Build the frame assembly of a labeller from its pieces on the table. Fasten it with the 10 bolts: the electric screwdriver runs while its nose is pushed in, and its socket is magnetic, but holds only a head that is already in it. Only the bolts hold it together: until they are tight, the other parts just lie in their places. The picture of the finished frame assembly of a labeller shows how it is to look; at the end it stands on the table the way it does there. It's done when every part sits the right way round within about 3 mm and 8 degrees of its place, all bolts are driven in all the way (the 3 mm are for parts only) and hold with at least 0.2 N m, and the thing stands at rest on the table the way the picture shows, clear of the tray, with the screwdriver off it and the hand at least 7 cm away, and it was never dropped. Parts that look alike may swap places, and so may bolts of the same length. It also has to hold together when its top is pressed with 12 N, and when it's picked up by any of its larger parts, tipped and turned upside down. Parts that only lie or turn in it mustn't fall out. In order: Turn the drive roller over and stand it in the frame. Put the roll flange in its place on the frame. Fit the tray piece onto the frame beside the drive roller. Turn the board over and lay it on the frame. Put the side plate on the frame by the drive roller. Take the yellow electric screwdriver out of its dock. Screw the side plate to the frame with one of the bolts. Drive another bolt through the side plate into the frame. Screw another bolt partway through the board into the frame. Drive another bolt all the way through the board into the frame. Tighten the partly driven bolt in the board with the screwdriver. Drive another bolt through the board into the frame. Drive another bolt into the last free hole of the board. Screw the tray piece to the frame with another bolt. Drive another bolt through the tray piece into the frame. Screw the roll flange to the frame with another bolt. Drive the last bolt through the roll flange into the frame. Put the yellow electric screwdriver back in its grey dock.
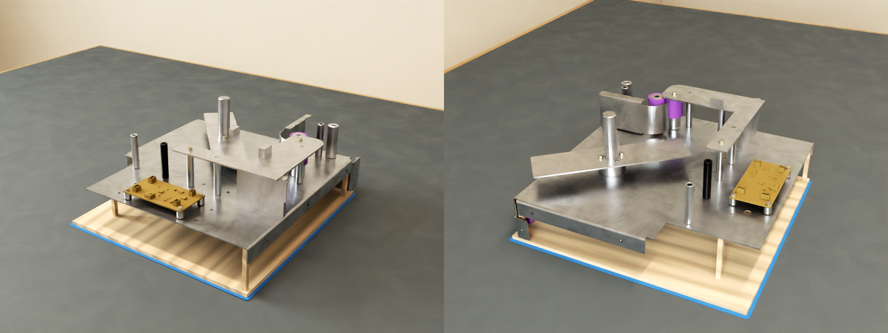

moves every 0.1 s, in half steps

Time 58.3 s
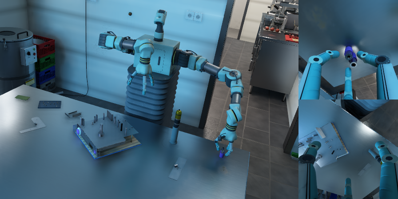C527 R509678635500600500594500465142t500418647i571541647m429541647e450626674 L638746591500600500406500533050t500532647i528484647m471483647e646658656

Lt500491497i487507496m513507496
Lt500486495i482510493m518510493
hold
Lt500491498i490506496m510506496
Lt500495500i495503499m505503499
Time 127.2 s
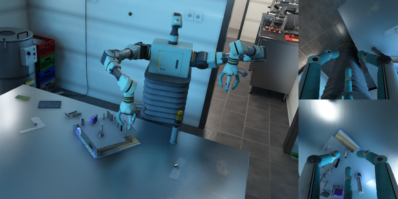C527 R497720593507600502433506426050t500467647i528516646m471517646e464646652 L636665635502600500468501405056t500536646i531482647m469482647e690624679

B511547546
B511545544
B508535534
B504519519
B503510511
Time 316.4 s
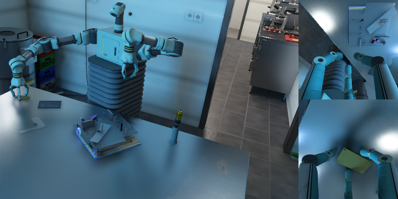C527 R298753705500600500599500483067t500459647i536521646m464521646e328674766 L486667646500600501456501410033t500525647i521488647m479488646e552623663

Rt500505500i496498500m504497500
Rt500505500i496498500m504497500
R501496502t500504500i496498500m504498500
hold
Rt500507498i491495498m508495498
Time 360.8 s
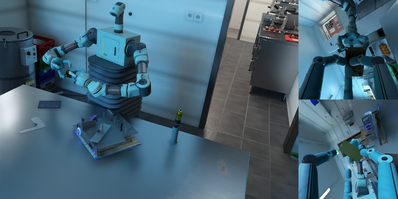C527 R382687688563500422567550555068t500458647i537522646m464521647e335702801 L397686679423486563490599510006t500512632i510494632m491496630e512683645

hold
Li496504497
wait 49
R498496505503500501500t500501500i499499500m501500500 L506498499497500499500
R492492515509500504500t500504499i495497499m505497499 L517502493490500498500i497504497
R479484534521500509500t500508499i491494499m510494498 L535508484479500495500
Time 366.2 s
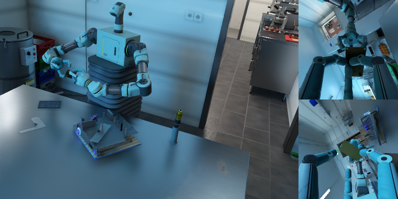C527 R381686689563503422567549556063t500461646i534520646m466520646e334701802 L398686678423488563490599507006t500512632i510495632m491496630e513682645

R464476560536502517500t500508498i490494498m511494497 L561516470462500493500
R448466582551502523500t500508499i491495498m509495498 L584524458449500488500m505503496
R437462596561504527500t500497501i503502501m495503501 L601528447439502487500
R432458603566506531500 L608532443435504484500
R430458604569510532500m493504502 L609532441433508483500i496504497
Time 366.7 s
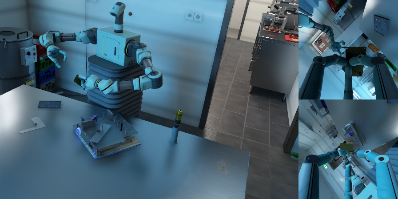C527 R369681706557543430561535571056t500463646i531518646m469518646e326675814 L416693669424519562498595469006t500512632i510495632m491496630e527668645

R429458605567510533500 L609534441432512482500
R429458605567512533500 L607534442432516482500
R430458604565512534500 L608534443433520481500
R431460602566514535500 L608534443435524480500
R433462601565516538500 L608534443437526479500
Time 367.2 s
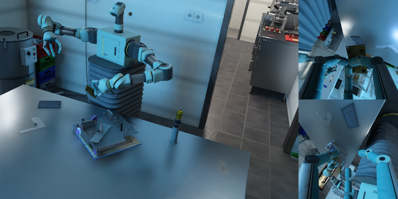C527 R353674729536582455563515577059t500462646i532519646m467519646e325657819 L439702656436557552502569428001t500509631i508497630m494497628e541656649

R433462601563516539500 L608534443439528478500t500496499i494501497m503501500
R436460597562516540500 L609534445442530476500i495501497e532468517
R511502487493498495500e499508498 L487492509508496503500i495501497m503502499
R535514455 Lt500497498i495502497m504503498
Lt500496498
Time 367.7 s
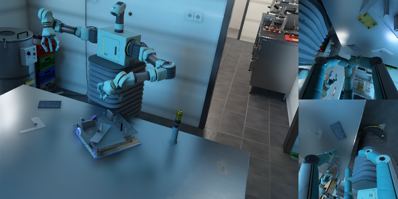C527 R349673736526591467565509576059t500462646i532519646m467519646e325650817 L446704652441565548501560420000t500508631i507497630m494496630e545654651

hold
Li495502497m504503498
Li494503497
Lm505503497
hold
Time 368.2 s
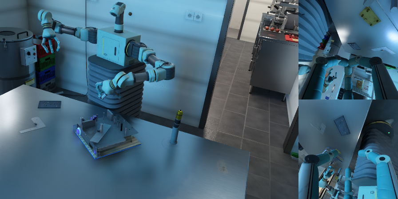C527 R350673734529589463564510576059t500462646i532519646m467519646e324653818 L445703653440564549501562421000t500508631i507497631m494496630e544655651

hold
Lt500496497
hold
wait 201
L499502503499500498500m504503497
L497512504496498493500t500501499i500499498m499500499
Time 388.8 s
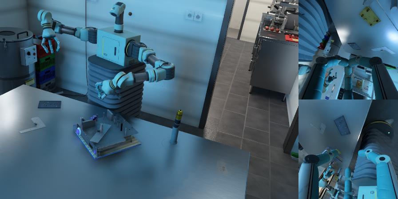C527 R350673734529588463564510576059t500462646i532519646m467519646e324653817 L444704653440564549502562421000t500508631i507497631m494496630e544655651

L491532505491496482500t500508501i507495501m493496502e473486487
L482560505482492466500t500511502i510494501m490494502
L475584504476488454500t500509501
L470602507469484446500i505497501
L466610509466480443500
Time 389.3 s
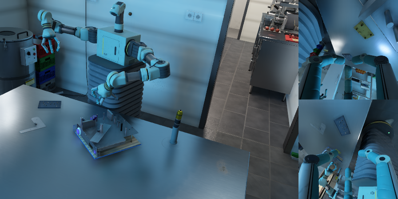C527 R350673734529588463564510576059t500462646i532519646m467519646e324652818 L441718653456582537520549415020t500518633i516491632m485491632e534652646

L466612509463478443500
L466612509463478443500e339484469
L468608508462478445500
L471598506464480453500
L478572505471484466500
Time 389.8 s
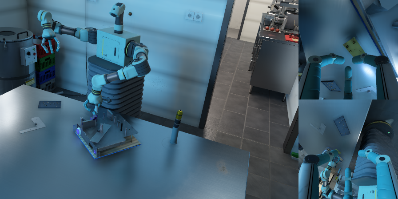C527 R350673734529588464564510576059t500462646i532519646m467519646e324653817 L435742654490599509546513412022t500519632i516491632m484490632e502649640

L487548505482490478500
L496522505490494489500
L501508502495498496500
hold
hold
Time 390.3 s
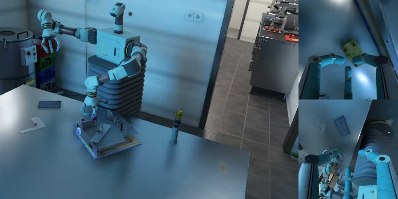C527 R350673734529588463564510576059t500462646i532519646m467519646e324653817 L433748654499600500550500414022t500519632i516491632m484490632e491651641

hold
hold
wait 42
L501506502500498500500
L498518501500494500500
L497528499500492500500
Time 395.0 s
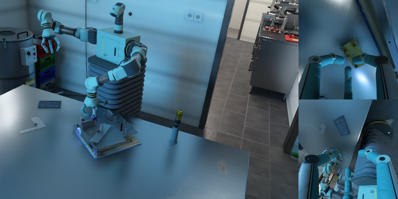C527 R350673734529588463564510576059t500462646i532519646m467519646e324653817 L433750654499600500552500415022t500519632i516491632m484490632e491652641

L497530499500492500500
L498522501500494500500
hold
L501502502
hold
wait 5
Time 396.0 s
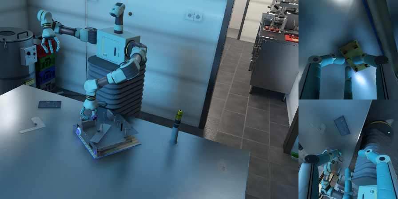C527 R350673734529588463564510576059t500462646i532519646m467519646e324653817 L432754654500600500555500416022t500519632i516491632m484490632e489656641

hold
L504498498
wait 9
L503500501
L501502502
L501504502
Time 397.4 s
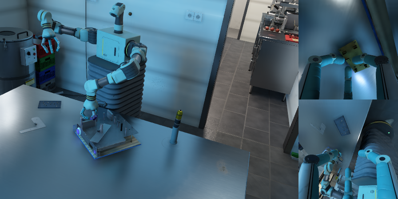C527 R350673734529588463564510576059t500462646i532519646m467519646e324653817 L432754654500600500555500416022t500519632i516491632m484490632e490656641

L501506502
L503506501
L503506501
L503506501
L503506501
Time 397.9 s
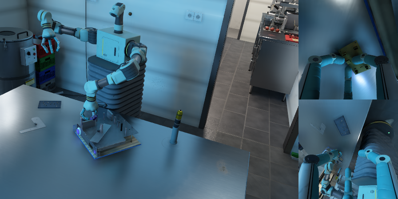C527 R350673734529588463564510576059t500462646i532519646m467519646e324653817 L432756654500600500555500416021t500519632i516491632m484490632e489657641

L503498501
hold
hold
Lt500501501
hold
hold
Lt500501501
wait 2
Lt500500501i499500500m501501500
Lt500498499i497502498m503502498
Lt500495498i494504497m506504497
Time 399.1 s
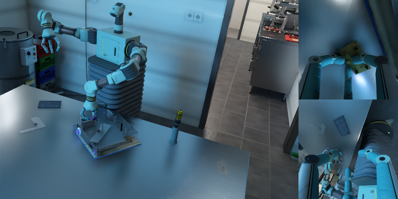C527 R350673734529588463564510576059t500462646i532519646m467519646e324653817 L432756654500600500555500416020t500518632i516491632m485491632e489657641

L503500501t500495497i493504496m507504496
Lt500496498
L503500501t500502502i503498503m497498503
hold
L503502501
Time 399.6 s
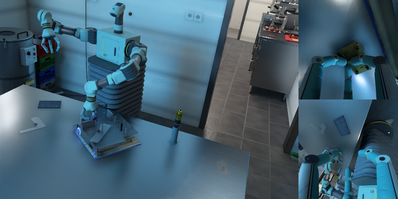C527 R350673734529588463564510576059t500462646i532519646m467519646e324653817 L432756654500600500555500416011t500515631i511494630m489494631e489657641

hold
hold
Lt500501501i499501499m501501499
Lt500498500i496502498m504502498
Lt500496499i493504496m507504496
L501500502t500496499i493504496m507504496
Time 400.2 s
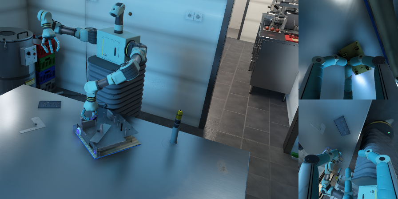C527 R350673734529588463564510576059t500462646i532519646m467519646e324653817 L432757654500600500555500416007t500513630i510494630m490494630e489657641

Lt500497499
L503498501t500499500i499501500m501501500
hold
hold
Lt500498500i498501500m502501500
hold
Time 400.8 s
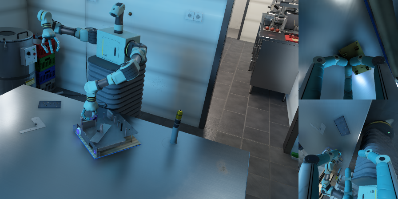C527 R350673734529588463564510576059t500462646i532519646m467519646e324653817 L432756654500600500555500416007t500513631i510495630m491495630e489657641

Li498501499
L503500501m501501499
Lt500498499m502501499
hold
hold
hold
hold
hold
Li498502499
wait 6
Lm501502499
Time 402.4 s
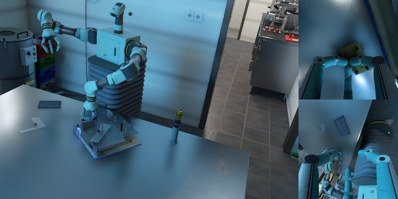C527 R350673734529588463564510576059t500462646i532519646m467519646e324653817 L432756654500600500555500416006t500512631i510494631m491495631e489657641

Le520540499
hold
hold
Lm501501500
hold
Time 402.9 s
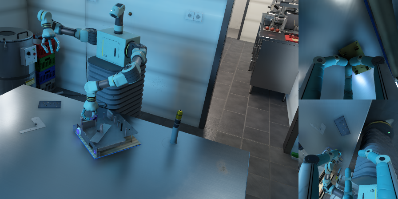C527 R350673734529588463564510576059t500462646i532519646m467519646e324654817 L432756654500600500555500416006t500512631i509495631m491495631e492662640

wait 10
Lt500497498
hold
hold
hold
hold
hold
hold
hold
Lm502500500
hold
L503500501t500498499
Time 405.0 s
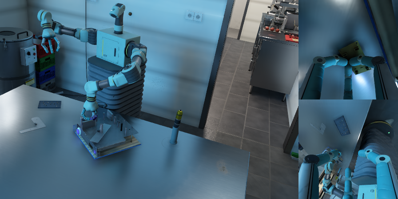C527 R350673734529588463564510576059t500462646i532519646m467519646e324654817 L432756654500600500555500416006t500512631i509494631m491495631e492662640

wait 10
L503498501
L503496501
L503490501i498503498
L503484501m502501499
L503472501t500497499i496503498m503502498
L503460501t500496498i495503497m504502497
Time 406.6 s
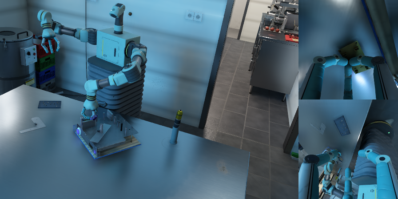C527 R350673734529588463564510576059t500462646i532519646m467519646e324654817 L432754654500600500555500416006t500512631i510495631m491494632e493660640

L503438501m505503497
L500418500t500495497i494504496m506503496
L501398502
L502386504
L502380504i494503496e514424509
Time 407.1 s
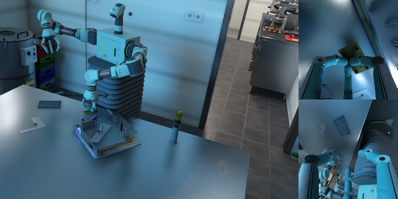C527 R350673734529588463564510576059t500462646i532519646m467519646e324654817 L432735654499600500555500416006t500511632i510495632m491494632e496650640

L504384503
L504406503
L503430501
L503460501
hold
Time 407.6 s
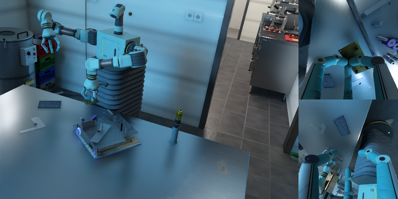C527 R350673734529588463564510576059t500462646i532519646m467519646e324655816 L432719654499600500555500416006t500511632i510495632m491494632e499638642

hold
Lm506504496
hold
L503498501
hold
Li493503496
